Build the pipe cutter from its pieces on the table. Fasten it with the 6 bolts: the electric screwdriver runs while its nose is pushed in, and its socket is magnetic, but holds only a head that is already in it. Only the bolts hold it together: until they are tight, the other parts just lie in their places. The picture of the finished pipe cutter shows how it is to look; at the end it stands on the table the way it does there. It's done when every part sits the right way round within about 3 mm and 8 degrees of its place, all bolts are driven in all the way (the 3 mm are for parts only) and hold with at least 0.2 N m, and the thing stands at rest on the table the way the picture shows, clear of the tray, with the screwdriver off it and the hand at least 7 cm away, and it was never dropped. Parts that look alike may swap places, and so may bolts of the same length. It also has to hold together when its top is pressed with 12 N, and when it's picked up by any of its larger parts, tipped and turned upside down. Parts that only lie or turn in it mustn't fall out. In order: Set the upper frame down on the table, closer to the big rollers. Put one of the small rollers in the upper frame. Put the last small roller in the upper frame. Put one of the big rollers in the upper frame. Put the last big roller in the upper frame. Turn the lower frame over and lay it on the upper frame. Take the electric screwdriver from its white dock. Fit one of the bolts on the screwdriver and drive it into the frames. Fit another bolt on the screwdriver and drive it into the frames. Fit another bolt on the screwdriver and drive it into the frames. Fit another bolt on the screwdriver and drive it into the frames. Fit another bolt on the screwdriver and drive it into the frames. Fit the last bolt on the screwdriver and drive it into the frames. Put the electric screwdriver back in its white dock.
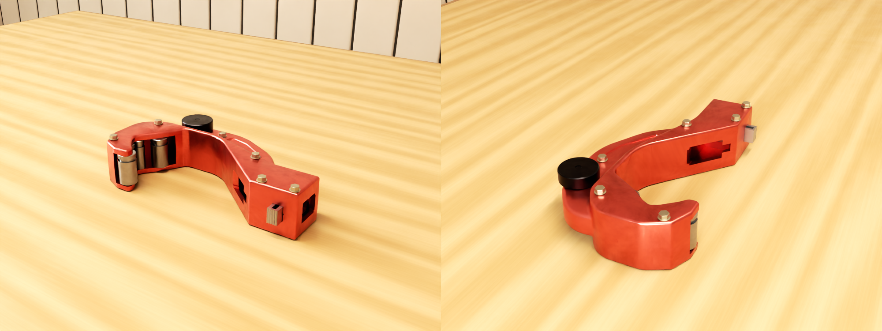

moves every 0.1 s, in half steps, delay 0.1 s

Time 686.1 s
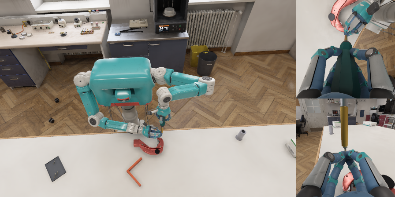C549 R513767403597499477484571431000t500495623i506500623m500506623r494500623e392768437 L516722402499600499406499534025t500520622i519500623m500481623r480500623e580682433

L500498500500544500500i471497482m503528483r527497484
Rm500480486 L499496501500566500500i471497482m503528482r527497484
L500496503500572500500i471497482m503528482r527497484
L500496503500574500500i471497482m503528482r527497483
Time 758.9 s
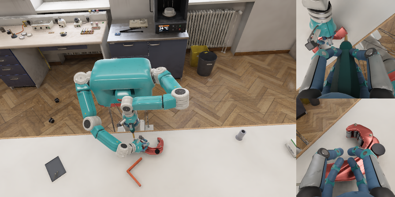C549 R487778390566557550510559420017t500485623i515500623m500515623r485500623e398742410 L466735400500600499400500491023t500519622i518500623m500483622r482500622e538677404

Li473502483m503525484r527502483
Li473502483m503525484r527502483
Li473502483m503525484r527502483
Li473502483m503525484r527502483
Li473502483m503525484r527502483
Rr479500504 Li473502483m503525484r527502483
Rr480500504 Li473502483m503525484r527502483
Li473502483m503525484r527502483
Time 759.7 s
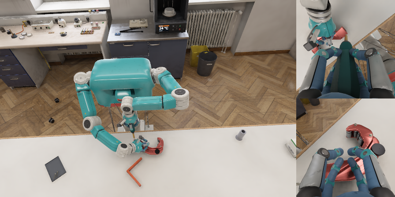C549 R487778390566557550510559420017t500485623i515500623m500515623r485500624e398742410 L466736400500600499400500491023t500519622i518500623m500483622r482500622e538677403

Li473502483m503525484r527502483
Li473502483m503525484r527502483
Rr481500504 Li473502483m503525484r526502483
Li473502483m503525484r526502483
Li473502483m503525484r526502484
Li473502483m503525484r526502484
L500496500i473502483m503525484r526502484
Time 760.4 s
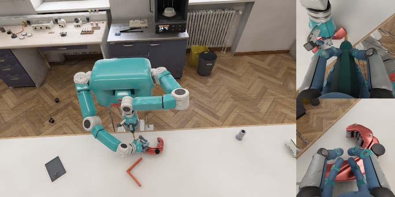C549 R487778390566557550510559420017t500485623i515500623m500515623r485500624e398742410 L466736400500600499400500491023t500519622i518500623m500483622r482500622e538677403

Rr482500504 L500498500i473502483m503525484r526502484
L500500500i473502483m503525484r526502484
L500502500i473502483m503525484r526502484
L500504500i473502483m503525484r526502484
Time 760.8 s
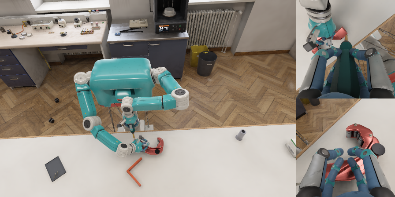C549 R487778390566557550510559420017t500485623i515500623m500515623r485500624e398742410 L466736400500600499400500491023t500519622i518500623m500483622r482500622e538678403

R500498500500500500500r482500504 L500496500i473502483m503525484r526502484
Li473502483m503525485r526502484
Rr485500503 Li473502483m503525485r526502484
Rr490500502 Li473502483m503525485r526502484
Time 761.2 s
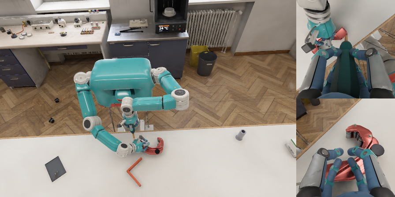C549 R488777390565557550510559420017t500485623i515500623m500515623r479500626e398741410 L466736399500600500400500491023t500519622i518500623m500483622r482500622e538678403

Rr492500501 Li473502483m503525485r526502484
Rr493500501 Li473502483m503525485r526502484
Rr495500501 Li473502483m503525485r526502484
Rr495500501 Li473502483m503525485r526502484
Rr497500501 Li473502483m503525485r526502484
Rr497500501 L500494503i473502483m503525485r526502484
Rr498500500 L500492503i473502483m503525485r526502484
Rr498500500 Li473502482m503525484r526502484
Rr498500500 L499492501i473502482m503525484r526502484
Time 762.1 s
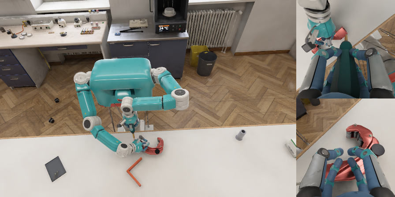C549 R487778390565557550510559420017t500485623i515500623m500515623r482500624e398741410 L466736400500600500400500491023t500519622i518500623m500483622r482500622e538678403

Rr498500501 Li473502482m503525484r526502484
Rr498500501 Li473502483m503525485r526502484
Rr498500501 Li473502483m503525485r526502484
Rr498500501 Li473502483m503525485r526503484
Rr498500501 Li473503483m503525485r526503484
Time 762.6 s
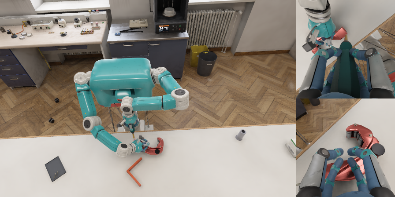C549 R487778390565557550510559420017t500485623i515500623m500515623r485500623e398741410 L466736400500600500400500491023t500519622i518500622m500483622r482500622e538677403

Lt501482490i473503483m503525484r526503484
Rr498500501 Li473503483m503525484r526503484
Li473503483m503525485r526503484
Li473503483m503525485r526503484
Li473503483m503525485r526503484
Li473503483m503525485r526503484
Li473503482m503525484r526503484
Li473503482m503525484r526503484
Li473503483m503525484r526503484
Li473503483m503525484r526503484
L500498500i473503483m503525484r526503484
L500500500i473503483m503525485r526503484
L499502501i473503482m503525484r526503484
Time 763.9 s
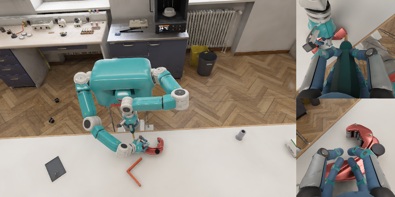C549 R487778390565557550510559420017t500485623i515500623m500515623r486500623e398741410 L466737400500600500400500491023t500519622i518500622m500483622r482500622e538678403

L499504501i473503482m503525484r526503484
L500504503i473503483m503525484r526503484
L500504503i473503483m503525484r526503484
L500504503i473503483m503525484r526503484
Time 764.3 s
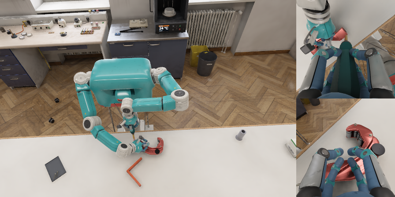C549 R487778390565557550510559420017t500485623i515500623m500515623r486500623e398741410 L466739400500600500400500491023t500519622i518500622m500483622r482500622e537679403

L500504503i473503482m503525484r526503484
L501504501i473503482m503525484r526503484
L501504501i473503482m503525484r526503484
L500504503i473503483m503525484r526503484
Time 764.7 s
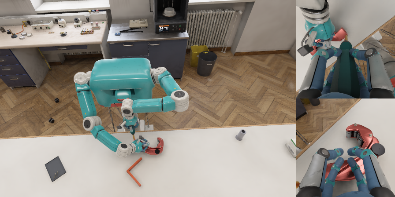C549 R487778390565557550510559420017t500485623i515500623m500515623r486500623e398741410 L466741400500600500400500491023t500519622i518500622m500483622r482500622e537680403

Rr496500501 L499504504i473503483m503525484r526503484
L500502503i473503482m503525484r526503484
L501502501i473503482m503525484r526503484
L500500500i473503483m503525484r526503484
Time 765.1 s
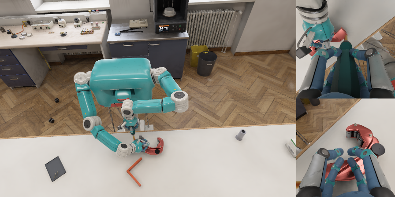C549 R487778390565557550510559420017t500485623i515500623m500515623r486500623e398741410 L466743400500600500400500491023t500519622i518500622m500483622r482500622e537681402

Rr496500501 L500494503i473503483m503525484r526503484
Li473503483m503525484r526503484
L500496500i473503483m503525484r526503484
Rr496500501 Li473503483m503525484r526503484
R499498501 Li473503483m503525484r526503484
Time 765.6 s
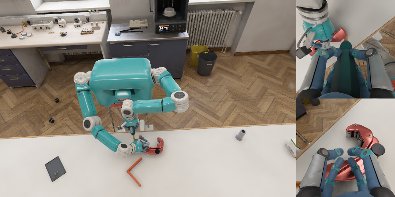C549 R487778390565557550510559420017t500485623i515500623m500515623r486500623e398741410 L466743400500600500400500491023t500519622i518500622m500483622r482500622e538681402

Li473503483m503525485r526503484
Li473503483m503525485r526503484
R500498500 Li473503483m503525484r526503484
Li473503483m503525484r526503484
R500502500 L500500503i473503483m503525484r526503484
R499504501r497500501 L500504503i473503483m503525485r526503484
R499506501 L500508503i473503483m503525485r526503484
L500506500i473503483m503525485r526503484
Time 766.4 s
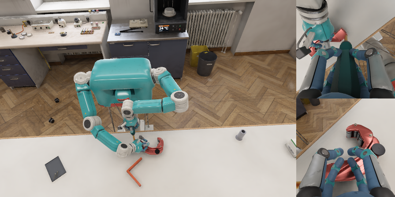C549 R487778390565557550510559420017t500485623i515500623m500515623r487500622e398741410 L466743400500600499400500491023t500519622i518500622m500483622r482500622e538681402

R500506500 Li473503483m503525484r526503484
R500506500r494500503 Li473503483m503525484r526503484
R500506500r492500503 L501504501i473503483m503525484r526503484
Rr491500504 Li473503483m503525485r526503484
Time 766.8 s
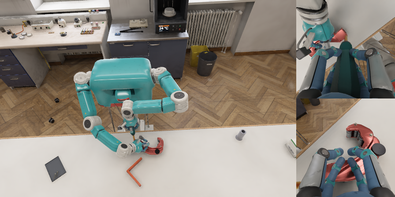C549 R488779390565557550510559420017t500485623i515500623m500515623r489500622e398741410 L466743400500600499400500491023t500519622i518500622m500483622r482500622e537682402

R499506501r490500504 Li473503483m503525485r526503484
R497508500r489500504 Li473503483m503525485r526503484
Rr488500504 L501504501i473503483m503525485r526503484
Rr487500504 Li473503483m503525485r526503484
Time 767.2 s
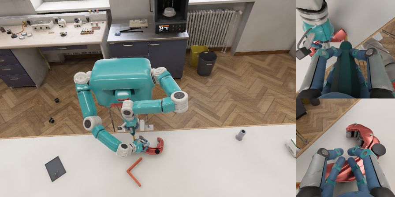C549 R488779390565557550511559420016t500485623i515500623m500515623r490500622e399741410 L466744400500600499400500491023t500519622i518500622m500483622r482500622e537682402

R497508500r486500504 Li473503483m503525485r526503484
Rr485500505 L501504501i473503483m503525485r526503484
Rr484500505 Li473503483m503525485r526503484
Rr483500505 L501504501i473503483m503525485r526503484
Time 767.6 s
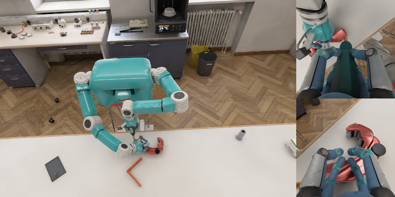C549 R488779390565557550510559420016t500485623i515500623m500515623r490500622e399741410 L466744400500600499400500491023t500519622i518500622m500483622r482500622e537682402

R497510500r482500505 Li473503483m503525485r526503484
Rr481500505 L500504500i473503483m503525485r526503484
R497508500 Li473503483m503525485r526503484
Rr480500505 L501506501i473503483m503525485r526503484
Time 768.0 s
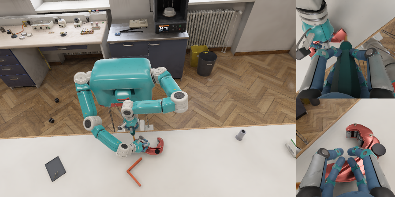C549 R488779390565557550510559420016t500485623i515500623m500515623r489500622e399741410 L466744400500600499400500491023t500519622i518500622m500483622r482500622e537682402

Rr479500505 Li473503483m503525485r526503484
L501504501i473503483m503525485r526503484
Rr479500505 Li473503483m503525485r526503484
Rr479500504 Li473503483m503525485r526503484
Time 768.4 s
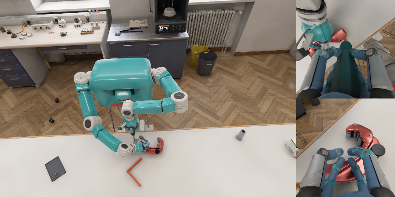C549 R488779390565557550511559420016t500485623i515500623m500515623r488500623e399741410 L466744400500600499400500491023t500519622i518500622m500483622r482500622e537682402

Rr478500504 Li473503483m503525485r526503484
Li473503483m503525485r526503484
Rr478500505 L501504501i473503483m503525485r526503484
R494510500r477500505 Li473503483m503525485r526503484
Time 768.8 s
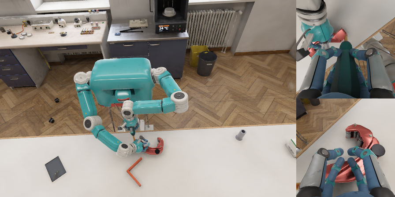C549 R488778390565557550511559420016t500485623i515500623m500515623r487500622e399741410 L466744400500600499400500491023t500519622i518500622m500483622r482500622e537682402

L500506500i473503483m503525485r526503484
R494508500 Li473503483m503525485r526503484
Rr477500505 L501504501i473503483m503525485r526503484
Li473503483m503525485r526503484
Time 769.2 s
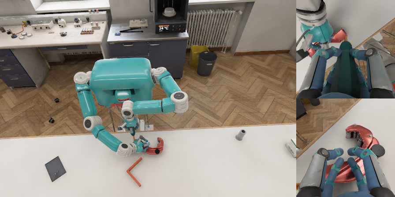C549 R488778390565557550511559420016t500485623i515500623m500515623r485500623e399741410 L466745400500600499400500491023t500519622i518500622m500483622r482500622e537682402

Li473503483m503525485r526503484
Rr481500504 Li473503483m503525485r526503484
Rr482500504 L500506500i473503483m503525485r526503484
R493510496 Li473503483m503525485r526503484
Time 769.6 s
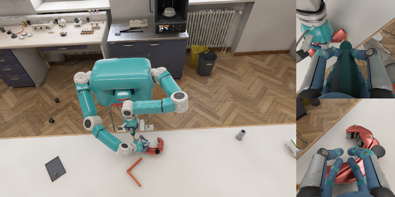C549 R488778390565556550510559420016t500485623i515500623m500515623r483500624e399741410 L466745400500600499400500491023t500519622i518500622m500483622r482500622e537682402

Rr484500504 Li473503483m503525485r526503484
R493510496 Li473503483m503525485r526503484
Rr486500503 Li473503483m503525485r526503484
R493508496r487500503 Li473503483m503525485r526503484
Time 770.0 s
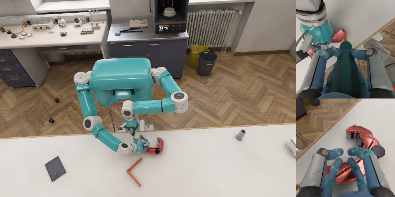C549 R488778390565556550510559420017t500485623i515500623m500515623r481500625e399741410 L466745400500600499400500491023t500519622i518500622m500483622r482500622e537683402

Rr488500502 Li473503483m503525485r526503484
R493510496r489500502 L501506501i473503483m503525485r526503484
Rr490500502 Li473503483m502525485r526503484
Rr490500502 L501504499i473503483m502525485r526503484
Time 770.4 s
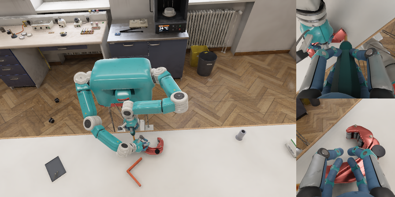C549 R488778390565556550510559420017t500485623i515500623m500515623r482500625e399741410 L466745400500600499400500491023t500519622i518500622m500483622r482500622e537683402

Rr490500502 L501504499i473503484m502525485r526503484
Rr491500502 Li473503484m502525485r526503484
Rr491500502e485472478 Li474503484m502525485r526503484e504588490
Rr491500502 Li473503483m502525485r526503484
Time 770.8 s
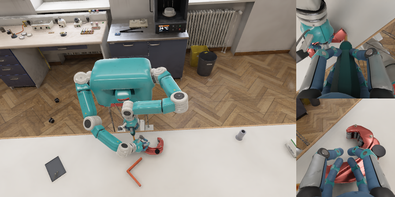C549 R488778391565556550510559420017t500485623i515500623m500515623r483500624e399741410 L466745400500600499400500491023t500519622i518500622m500483622r482500622e537683402

Rr492500502 Li473503483m502525485r526503484
Li473503483m502525485r526503484
Rr491500502 Li473503484m502525485r526503485
Li473503484m502525485r526503484
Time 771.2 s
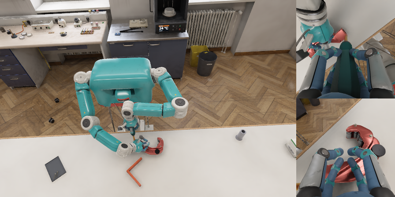C549 R488778390565557550510559420017t500485623i515500623m500515623r485500623e397737407 L466745400500600499400500491023t500519622i518500622m500483622r482500622e538693401

L501506501i473503483m502525485r526503484
R496510499 Li473503483m502525485r526503484
Li473503484m502525485r526503485
Rr490500503 Li473503484m502525485r526503484
Li473503484m502525485r526503484
Li473503483m502525485r526503484
Rr489500504 Li473503484m502525485r526503485
Li473503484m502525485r526503485
Li473503484m502525485r526503484
Rr488500504 Li473503483m502525485r526503484
Rr488500503 Li473503483m502525485r526503484
Li473503484m502525485r526503485
Li473503484m502525485r526503484
Li473503484m502525485r526503484
Li473503484m502525485r526503485
R496508496 Li473503484m502525485r526503485
Li473503484m502525485r526503485
Rr487500503 Li473503483m502525485r526503484
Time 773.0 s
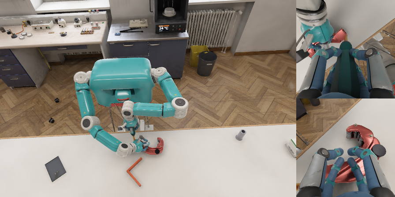C549 R488778390565556550510559420017t500485623i515500623m500515623r486500623e397737407 L466745400500600499400500491023t500519622i518500622m500483622r482500622e538693401

Li473503483m502525485r526503484
Li473503484m502525485r526503484
Li473503484m502525485r526503484
Li473503484m502525485r526503484
Rr487500504 Li473503484m502525485r526503485
Li473503484m502525485r526503485
Li473503484m502525485r526503485
Li473503483m502525485r526503484
Li473503483m502525485r526503484
Rr488500503 Li473503484m502525485r526503484
Li473503484m502525485r526504484
Li473503484m502525485r526504484
Li473503484m502525485r526504485
Li473503484m502525485r526504485
Li473504484m502525485r526504485
Li473504484m502525485r526504485
Li473504484m502525485r526504484
Li473504484m502525485r526504484
Rr489500503 Li473504484m502525485r526504485
Li473504484m502525485r526504485
Li473504484m502525485r526504485
Li473504483m502525485r526504484
Li473504483m502525485r526504484
Li473504484m502525485r526504484
Rr489500502 Li473504484m502525485r526504484
Li473504484m502525485r526504484
Li473504483m502525485r526504484
Li473504483m502525485r526504484
Li473504484m502525485r526504484
Rr488500504 Lt500481490i473504484m502525485r526504484
Li473504484m502525485r526504484
Li473504483m502525485r526504484
Rr488500504 Li473504483m502525485r526504484
Li473504484m502525485r526504485
Li473504484m502525485r526504485
Rr488500503 Li473504483m502525485r526504484
Li473504483m502525485r526504484
Li473504483m502525485r526504484
Li473504484m502525485r526504485
Li473504484m502525485r526504485
Li473504484m502525485r526504485
Li473504483m502525485r526504484
Li473504483m502525485r526504484
Li473504483m502525485r526504484
Li473504484m502525485r526504485
Li473504484m502525485r526504485
Rr488500502 Li473504484m502525485r526504485
Li473504483m502525485r526504484
Li473504483m502525485r526504484
Li473504484m502525485r526504485
Li474504484m502525485r526504485
Rr487500504 Li473504484m502525485r526504485
Li473504483m502525485r526504484
Li473504483m502525485r526504484
Li473504484m502525485r526504485
Li474504484m502525485r526504484
Li473504484m502525485r526504485
Rr488500504 Li473504483m502525485r526504484
Li473504483m502525485r526504484
Li473504484m502525485r526504484
Li474504484m502525485r526504484
Li473504484m502525485r526504484
Li473504483m502525485r526504484
Li473504483m502525485r526504484
Li473504484m502525485r526504484
Li474504484m502525485r526504484
Li473504484m502525485r526504484
Li473504483m502525485r526504484
Li473504483m502525485r526504484
Li473504484m502525485r526504484
Li474504484m502525485r526504484
Li473504484m502525485r526504484
Li473504483m502525485r526504484
Rr489500503 Li473504483m502525485r526504484
Li473504484m502525485r526504484
Li474504484m502525485r526504484
Li473504484m502525485r526504484
Li473504483m502525485r526504484
Li473504483m502525485r526504484
Li473504484m502525485r526504484
